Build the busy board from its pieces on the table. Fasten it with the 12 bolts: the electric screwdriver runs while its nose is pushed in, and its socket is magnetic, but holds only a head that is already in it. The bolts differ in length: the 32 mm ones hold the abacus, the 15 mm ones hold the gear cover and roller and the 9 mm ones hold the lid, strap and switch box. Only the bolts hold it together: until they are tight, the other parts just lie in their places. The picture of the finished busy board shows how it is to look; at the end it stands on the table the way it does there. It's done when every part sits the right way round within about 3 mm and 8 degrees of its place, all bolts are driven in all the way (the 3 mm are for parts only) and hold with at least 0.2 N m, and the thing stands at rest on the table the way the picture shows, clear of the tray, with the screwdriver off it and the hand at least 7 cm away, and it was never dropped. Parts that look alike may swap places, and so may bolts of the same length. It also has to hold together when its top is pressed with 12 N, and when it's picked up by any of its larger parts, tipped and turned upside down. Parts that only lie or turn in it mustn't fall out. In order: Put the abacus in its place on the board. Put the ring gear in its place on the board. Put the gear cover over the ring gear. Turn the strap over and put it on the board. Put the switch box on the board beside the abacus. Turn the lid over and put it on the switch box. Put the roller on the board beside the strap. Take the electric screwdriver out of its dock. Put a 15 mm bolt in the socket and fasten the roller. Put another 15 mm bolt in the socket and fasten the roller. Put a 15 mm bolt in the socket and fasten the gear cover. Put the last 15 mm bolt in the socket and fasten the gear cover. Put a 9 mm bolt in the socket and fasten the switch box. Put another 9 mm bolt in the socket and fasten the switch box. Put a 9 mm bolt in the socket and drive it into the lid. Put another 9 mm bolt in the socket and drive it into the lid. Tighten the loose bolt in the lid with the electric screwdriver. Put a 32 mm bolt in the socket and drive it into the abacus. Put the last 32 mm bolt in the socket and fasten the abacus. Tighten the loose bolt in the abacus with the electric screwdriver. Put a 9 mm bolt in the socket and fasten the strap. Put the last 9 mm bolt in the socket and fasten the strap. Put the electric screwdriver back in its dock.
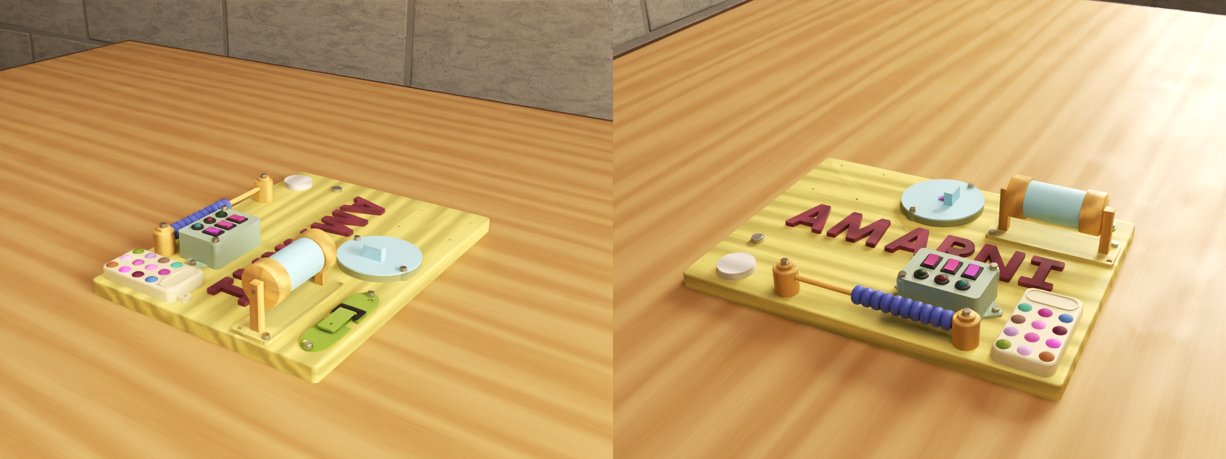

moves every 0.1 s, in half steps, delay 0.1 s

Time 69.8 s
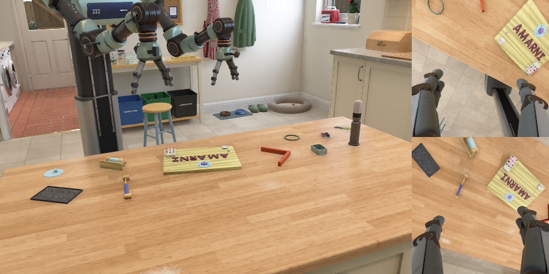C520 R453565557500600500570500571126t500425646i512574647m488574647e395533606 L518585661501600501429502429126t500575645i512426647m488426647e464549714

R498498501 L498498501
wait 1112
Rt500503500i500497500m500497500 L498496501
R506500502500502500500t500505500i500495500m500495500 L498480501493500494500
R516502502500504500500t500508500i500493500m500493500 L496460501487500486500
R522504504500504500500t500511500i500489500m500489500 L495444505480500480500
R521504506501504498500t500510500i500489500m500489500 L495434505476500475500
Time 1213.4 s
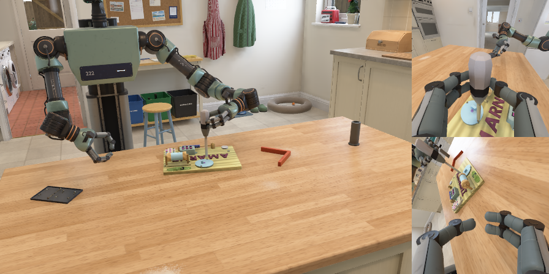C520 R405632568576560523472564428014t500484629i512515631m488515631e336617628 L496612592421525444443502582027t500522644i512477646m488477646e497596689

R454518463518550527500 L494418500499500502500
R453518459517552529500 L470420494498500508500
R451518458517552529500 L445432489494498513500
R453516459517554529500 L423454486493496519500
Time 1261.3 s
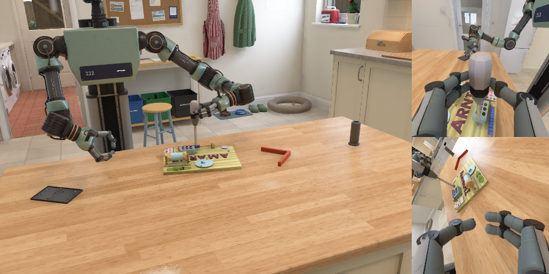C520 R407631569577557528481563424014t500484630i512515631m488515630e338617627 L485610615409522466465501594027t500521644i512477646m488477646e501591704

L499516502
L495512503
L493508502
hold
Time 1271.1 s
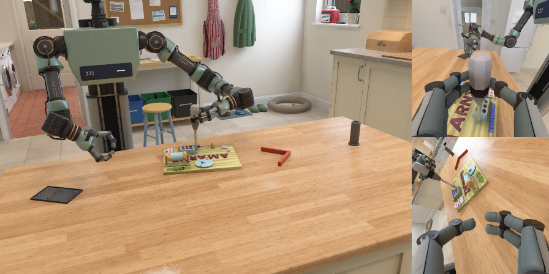C520 R407631569577557528481563424014t500484630i512515631m488515630e338617627 L485614615409522466465501594027t500521644i512477646m488477646e499593703

hold
hold
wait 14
L498498501
L498500501
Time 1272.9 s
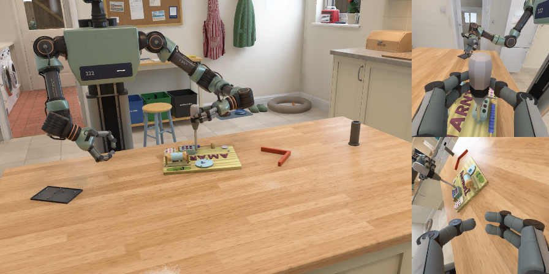C520 R407631569577557528481563424014t500484630i512515631m488515630e338617627 L485614615409522466465501594027t500521644i512477646m488477646e499593703

L498500501
L498500501
L498500501
L498500501
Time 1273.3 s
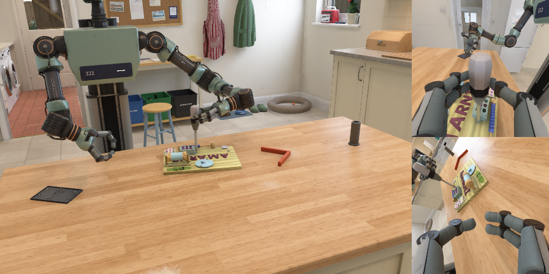C520 R407631569577557528481563424014t500484630i512515631m488515630e338617627 L485615615409522466465501594027t500521644i512477646m488477646e499593702

L498500501
L498500501
L498500501
L498500501
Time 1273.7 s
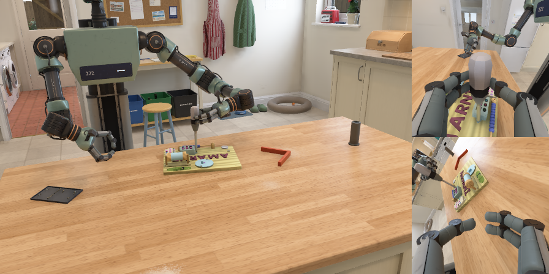C520 R407631569577557528481563424014t500484630i512515631m488515630e338617627 L485616615409522466465501594027t500521644i512477646m488477646e498594702

hold
hold
L498498501
L498502501
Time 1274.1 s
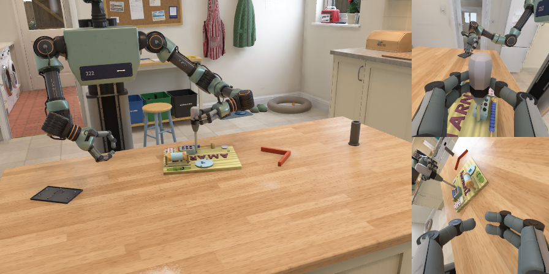C520 R407631569577557528481563424014t500484630i512515631m488515630e338617627 L485616615409522466465501594027t500521644i512477646m488477646e498594702

L498502501
L498502501
hold
L498496501
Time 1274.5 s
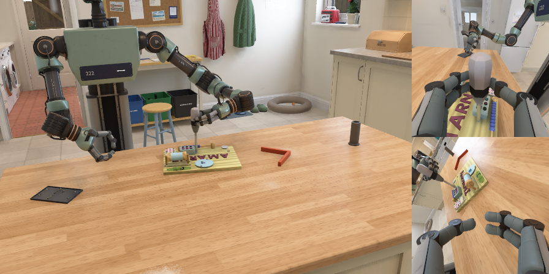C520 R407631569577557528481563424014t500484630i512515631m488515630e338617627 L486617615409522466465501594027t500521644i512477646m488478646e498595701

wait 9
L498498501
L498500501
L498504501
L498506501
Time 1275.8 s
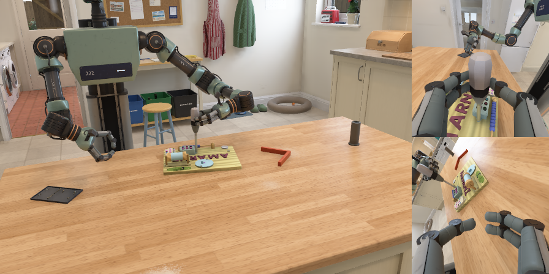C520 R407631569577557528481563424014t500484630i512515631m488515630e338617627 L486617615409522466465501594027t500521644i512477646m488478646e498595701

hold
hold
L499504502
hold
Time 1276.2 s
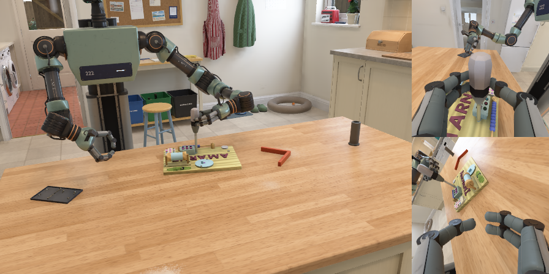C520 R407631569577557528481563424014t500484630i512515631m488515630e338617627 L485618615409522466465501594027t500521644i512477646m488478646e497595701

hold
L497504503
hold
L499504502
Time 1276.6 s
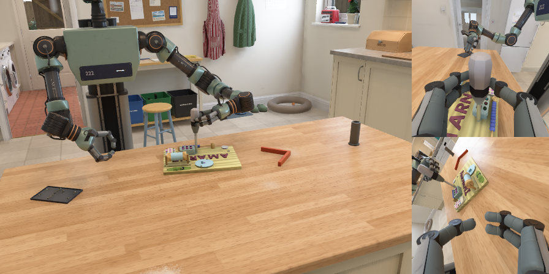C520 R407631569577557528481563424014t500484630i512515631m488515630e338617627 L485618615409522466465501594027t500521644i512477646m488478646e497595701

hold
hold
L498504501
hold
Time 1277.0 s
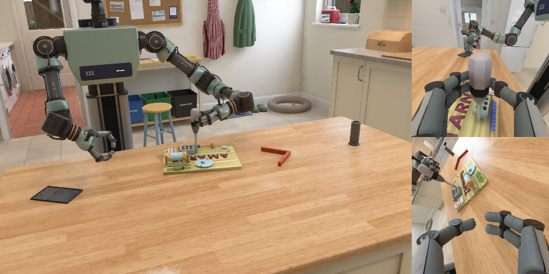C520 R407631569577557528481563424014t500484630i512515631m488515630e338617627 L485618615409522466465501594027t500521644i512477646m488478646e497595701

hold
L499504502
hold
hold
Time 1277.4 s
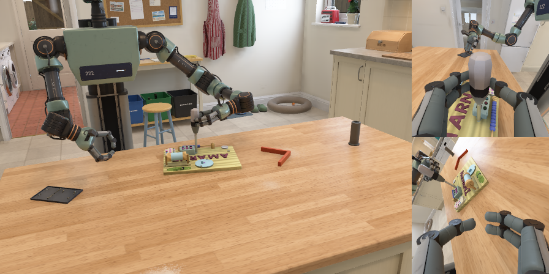C520 R407631569577557528481563424014t500484630i512515631m488515630e338617627 L485618615409522466465501594027t500521644i512477646m488478646e497595701

L497506503
hold
L499504502
hold
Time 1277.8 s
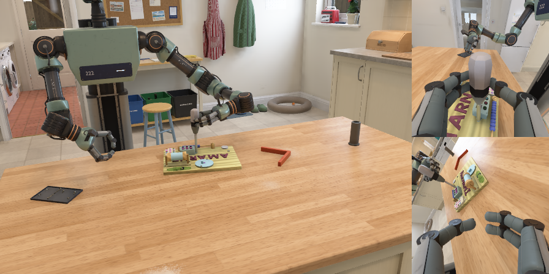C520 R407631569577557528481563424014t500484630i512515631m488515630e338617627 L485619615409522466465501594027t500521644i512477646m488478646e497595701

hold
L498504501
hold
hold
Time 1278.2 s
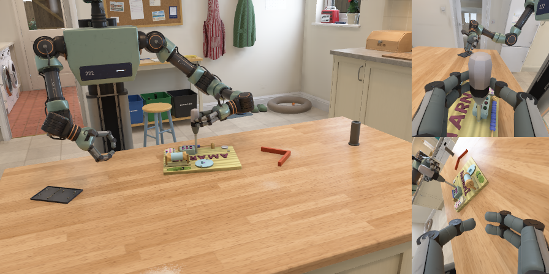C520 R407631569577557528481563424014t500484630i512515631m488515630e338617627 L485619615409522466465501594027t500521644i512477646m488478646e497596700

L499506502
hold
hold
hold
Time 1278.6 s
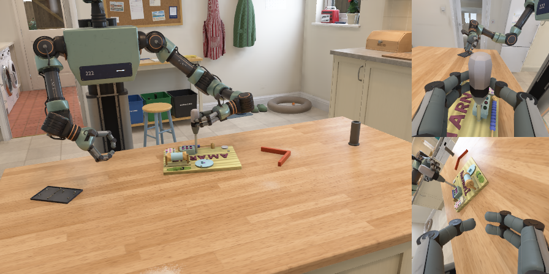C520 R407631569577557528481563424014t500484630i512515631m488515630e338617627 L486619615409522466465501594027t500521644i512477646m488478646e497596700

hold
hold
hold
hold
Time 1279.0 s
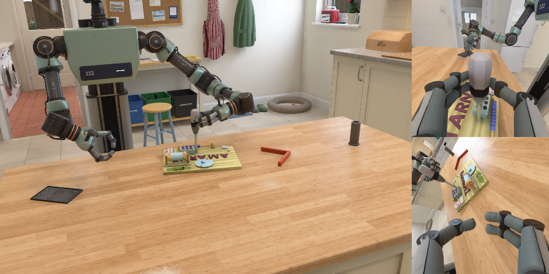C520 R407631569577557528481563424014t500484630i512515631m488515630e338617627 L486619615409522466465501594027t500521644i512477646m488478646e497596700

L498506501
hold
hold
hold
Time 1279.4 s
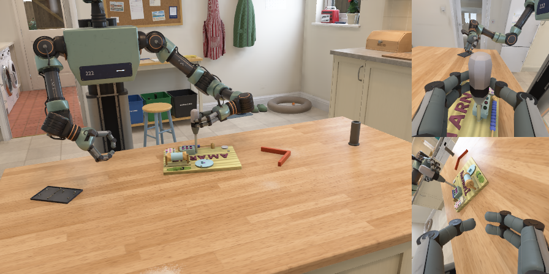C520 R407631569577557528481563424014t500484630i512515631m488515630e338617627 L485619615409522466465501594027t500521644i512477646m488478646e497596700

hold
Lm500524490
Lt500467483i500523491m500522492
Li500524491m500523491
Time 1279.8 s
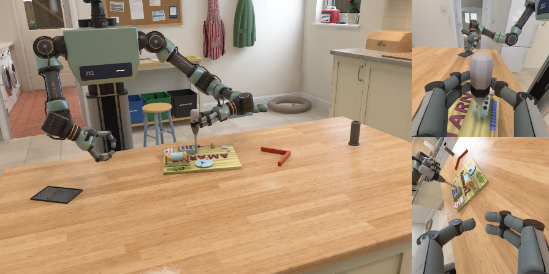C520 R407631569577557528481563424014t500484630i512515631m488515630e338617627 L485619615409522466465501594027t500523645i512478646m488479646e497596701

hold
Li500525490m500524490
Li500526490m500525490
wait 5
L499504504501498498500
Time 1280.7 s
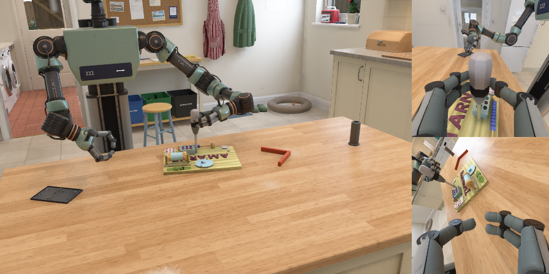C520 R407631569577557528481563424014t500484630i512515631m488515630e338617627 L485619615409522466465501594027t500522644i512477646m488478646e497596700

L499500504501494498500
L499496504500490500500
L499496504500490500500
L497496503501492498500
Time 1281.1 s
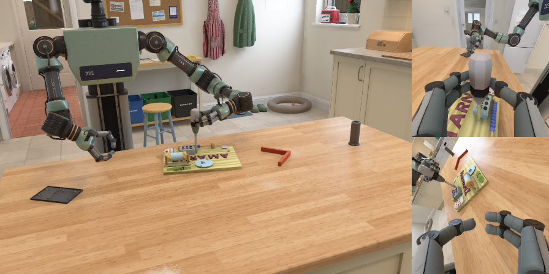C520 R407631569577557528481563424014t500484630i512515631m488515630e338617627 L485618615410522461461502592027t500522644i512477646m488478646e498594704

L498496501501492498500
L498496501500494500500
L498496501500500500500
L498496501500506500500
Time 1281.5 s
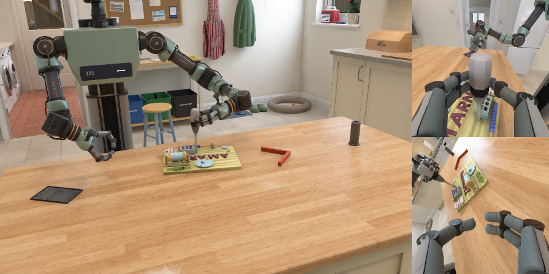C520 R407631569577557528481563424014t500484630i512515631m488515630e338617627 L485618615412523458457501590027t500522644i512477647m488478646e499592708

L498496499500508500500
hold
L498494501500498500500
L497494503500494500500
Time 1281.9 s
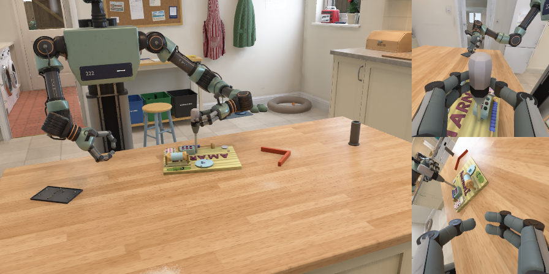C520 R407631569577557528481563425014t500484630i512515631m488515630e338617627 L486618615411522461460501592027t500522644i512477647m488478646e498593705

L497494503500492500500
hold
L498494501498502499500
L498492501498506499500
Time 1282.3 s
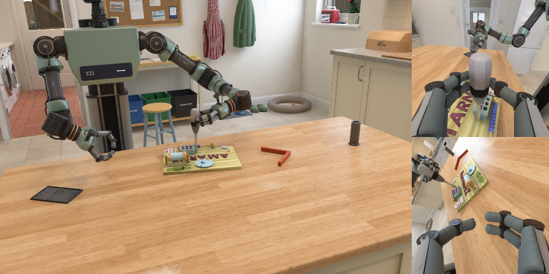C520 R407631569577557528481563424014t500484630i512515631m488515630e338617627 L486618615412523458457501590027t500522644i512477647m488478647e499592708

L498492501500508500500
L498496501
L498496501500498500500
L497496503500494500500
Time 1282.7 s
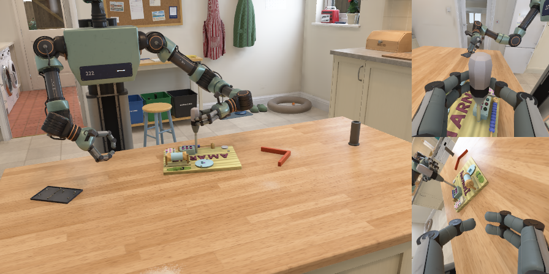C520 R407631569577557528481563424014t500484630i512515631m488515630e338617627 L486617615411522461460501592027t500522644i512477647m488478646e499593705

L497494503500492500500
L497492503
L498492501500502500500
hold
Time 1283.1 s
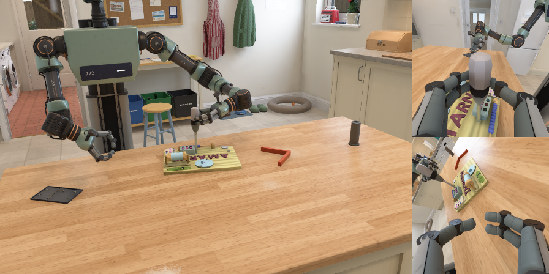C520 R407631569577557528481563424014t500484630i512515631m488515630e338617627 L485617615412522458457501590027t500522644i512477647m488478646e500591708

L498496499500504500500
hold
hold
hold
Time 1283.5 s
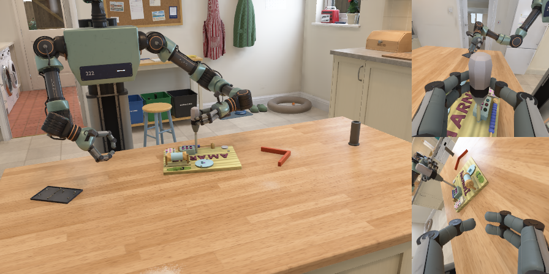C520 R407631569577557528481563424014t500484630i512515631m488515630e338617627 L486617615411522460459501591027t500522644i512477647m488478646e499592706

hold
hold
hold
hold
hold
hold
hold
hold
hold
hold
hold
hold
hold
hold
hold
hold
hold
hold
hold
hold
hold
hold
hold
hold
hold
hold
hold
hold
hold
hold
hold
hold
hold
hold
hold
hold
hold
hold
hold
hold
hold
hold
hold
hold
hold
hold
hold
hold
hold
hold
hold
hold
hold
hold
hold
hold
hold
hold
hold
hold
hold
hold
hold
hold
hold
hold
Li500526489
hold
hold
hold
hold
hold
hold
hold
hold
hold
hold
hold
hold
hold
hold
hold
hold
hold
hold
hold
hold
hold
hold
hold
hold
hold
hold
hold
hold
hold
hold
hold
hold
hold
hold
hold
hold
hold
hold
hold
hold
hold
hold
hold
hold
hold
hold
Lt500469485
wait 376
R496498501498500499500t500501500i500499500m500498500 L498494501
R486502492487492503500t500503499i500498499m500499499 L498480501
R472508480471482507500t500505498i500497499m500497499 L498460501
R463512469460474510500t500507497i500495498m500496498 L498436501
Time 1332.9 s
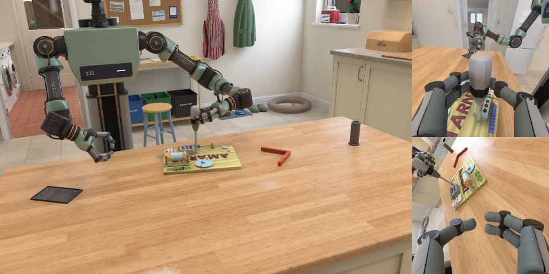C520 R406632568575560527483557419011t500486629i512514630m488514630e337617627 L486614615411522460459501591027t500522644i512477646m488478646e500591707

R456518463453468514500t500507497i500495498m500495498 L496418501498498499500
R452518462450464516500i500496498 L481416493497496505500
R452518464454462517500t500495503i500502502m500501502 L464426480497494512500
R454518465458460518500t500494503i500503502 L443450464497492518500
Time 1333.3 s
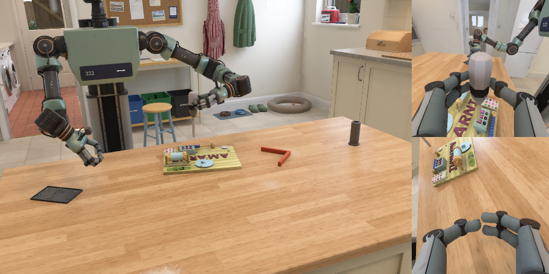C520 R397635560562576520501525403000t500493626i512509628m488510628e336615622 L483598613412520458457501590027t500522644i512477646m488478646e506581711

R454518463457458520500 L426470451494490523500
R454520465461456521500 L421482446493488525500
R453520467465452522500 L423482448493486525500
R453520467467452522500 L422482450493486525500
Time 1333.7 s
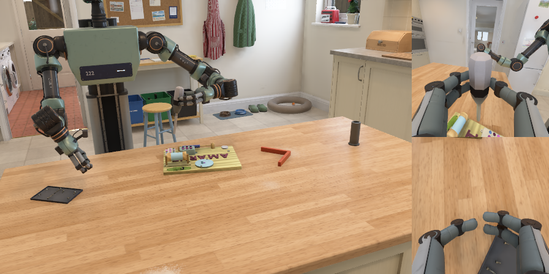C520 R387640552544589513532497405008t500487629i512512630m488512630e336613618 L468592602413503450450496587027t500522644i512477646m488478646e500590708

R455518467471452523500 L424482453495486526500
R455518465475448524500 L420480450495488526500
R454518463476446527500 L418480449494488523500
R454518463480446528500 L422482450494488523500
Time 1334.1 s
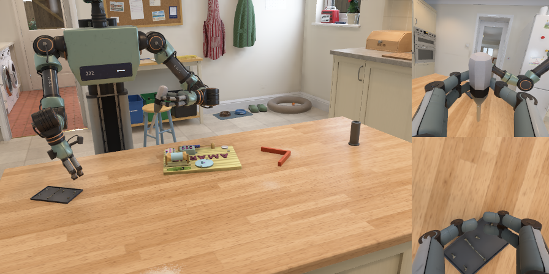C520 R377645544524597506566488426008t500487629i512512630m488512631e337610614 L451587591419484443444489582027t500522644i512477646m488478646e485607702

R457518466485448527500 L429486456494488521500
R462514471487454524500 L443488466496490515500
R470510480491464518500 L463492478499494510500
R484504490495480511500 L480496490498496506500
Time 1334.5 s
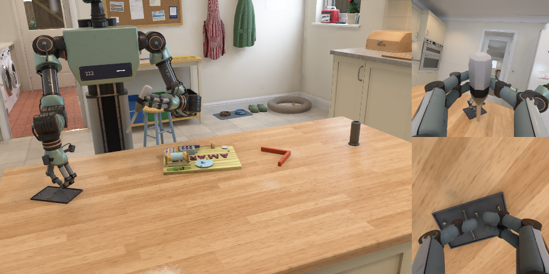C520 R368649537504600501590497456008t500487629i512512630m488512631e340608611 L438584581427472437439484578027t500522644i512477646m488478646e464619693

R496500499499494504500
L497498503500500500500
hold
hold
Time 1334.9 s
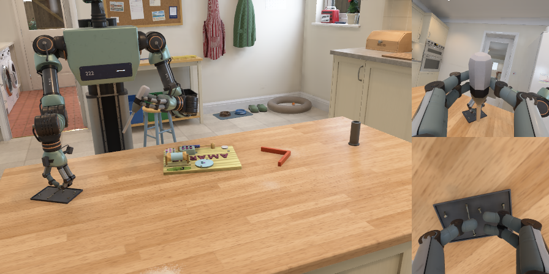C520 R367650536501600500592499461008t500487629i512512630m488512631e340607610 L436584581428470437439483577027t500522644i512477646m488478646e459620692

hold
hold
hold
L499496502
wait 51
Rt500502500i500499500m500499500
R499506502t500502499
R501518504t500504498i500497499m500497499
R501522504t500500501i500499500m500499500
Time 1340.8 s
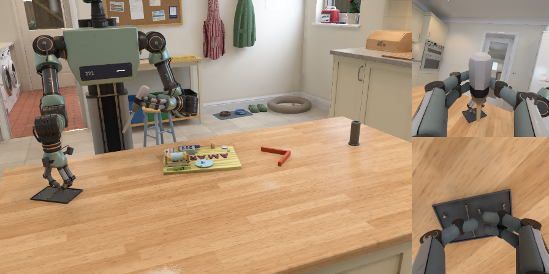C520 R367651536501600500592499461006t500488629i512511630m488511630e340607610 L436584580428470437439483577027t500522644i512477646m488478646e459620692

R499520504
R499512502t500499501
R499504502
hold
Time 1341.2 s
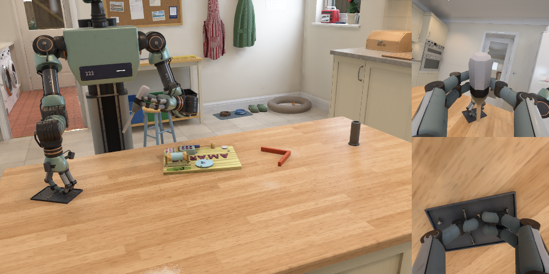C520 R367655536501600500592499461005t500488630i512510630m488510630e340608611 L436584580428470437439483577027t500522644i512477646m488478646e459620692

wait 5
R497498503
R497500503
hold
R499502502
R499504502
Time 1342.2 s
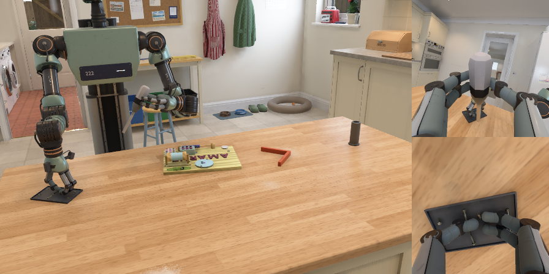C520 R367655536501600500592499461005t500489629i512510630m488510630e340608611 L436584580428470437439483577027t500522644i512477646m488478646e459620692

R499504502
R499504502
R499504502
R499498502t500499501
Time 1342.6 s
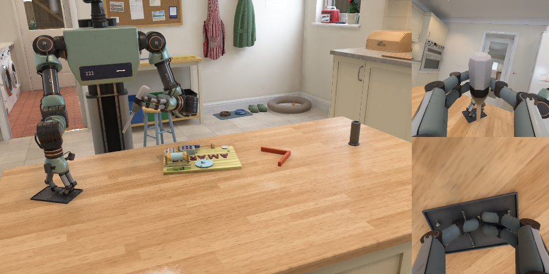C520 R367656536501600500592499461004t500489629i512510630m488510630e340608611 L436584581428470437439483577027t500522644i512477646m488478646e459620692

hold
R498498501
hold
hold
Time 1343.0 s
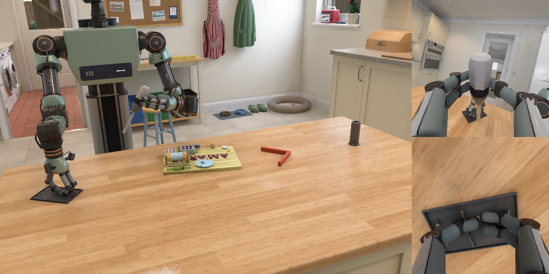C520 R367656536501600500592499461005t500488629i512510630m488510630e340608611 L436584580428470437439483577027t500522644i512477646m488478646e459620692

Rt500499501
hold
hold
Rt500505500i500496500m500495500
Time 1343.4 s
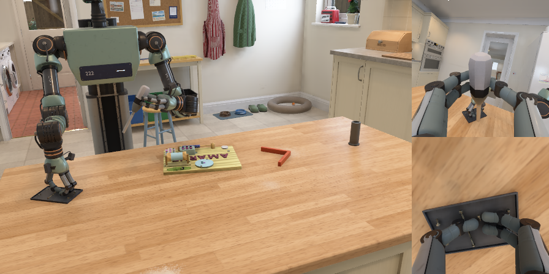C520 R367656536501600500592499461005t500488630i512510630m488510630e340608611 L436584581428470437439483577027t500522644i512477646m488478646e459620692

R499500502
R499502502i500495500m500495500
Rt500499500i500500501m500499500
Rt500501499i500499499m500499499
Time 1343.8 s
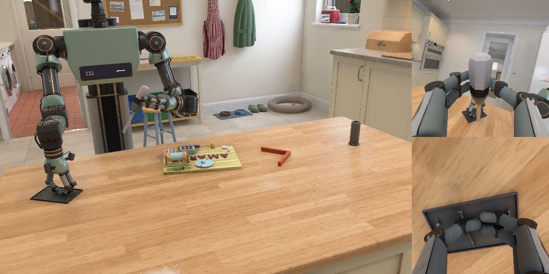C520 R367656536501600500592499461000t500493629i512507630m488506630e340608611 L436584581428470437439483577027t500522644i512477646m488478646e459620692

Rt500503498i500497499m500497499
Rt500504498i500497499m500497499
hold
Rt500501500i500499500m500499500
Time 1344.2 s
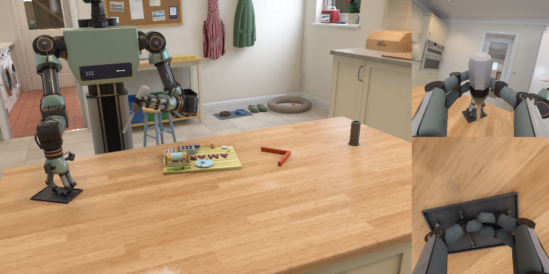C520 R367656536501600500592499461000t500494628i512505629m488504629e340608611 L436584580428470437439483577027t500522644i512477646m488478646e459620692

hold
Rt500502500
hold
Rt500502499
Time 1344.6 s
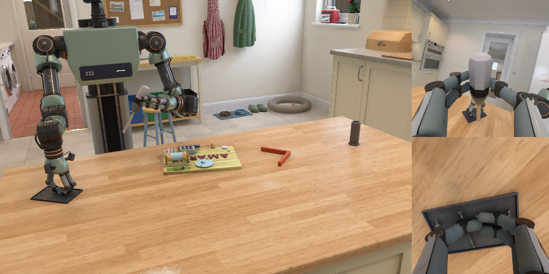C520 R367656536501600500592499461000t500494628i512504629m488504629e340608611 L436584581428470437439483577027t500522644i512477646m488478646e459620692

hold
hold
hold
hold
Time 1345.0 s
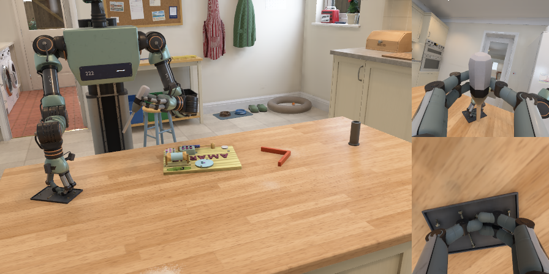C520 R367656536501600500592499461000t500495628i512505630m488504630e340608611 L436584581428470437439483577027t500522644i512477646m488478646e459620692

R499498502
R499492502
R499484502
R499474502m500498499
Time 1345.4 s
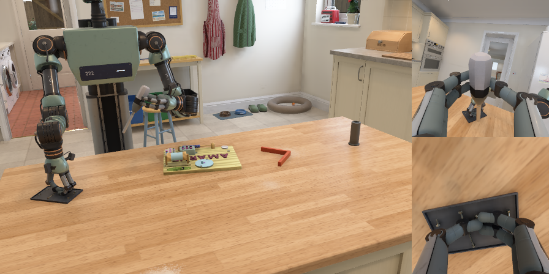C520 R367656537501600500592499461000t500495628i512505630m488504630e340608611 L436584580428470437439483577027t500522644i512477646m488478646e459620692

R506466508501508496500
R516462517503522488500
R528464528507536481500
R536470535511548476500
